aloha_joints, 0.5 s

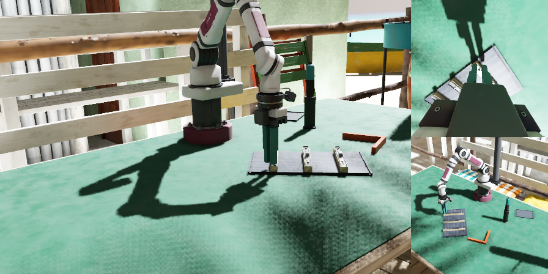R joints 13 42 103 -10 41 66, 399 -94 39, 0 0 -100, -100 1 0, 10. Camera 1165 -850 396, -78 56 -26, 60 80 -5
[0.233, 0.734, 1.790, -0.178, 0.715, 1.158, 0.13]

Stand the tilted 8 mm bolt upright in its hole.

[0.233, 0.733, 1.790, -0.178, 0.714, 1.158, 0.12]
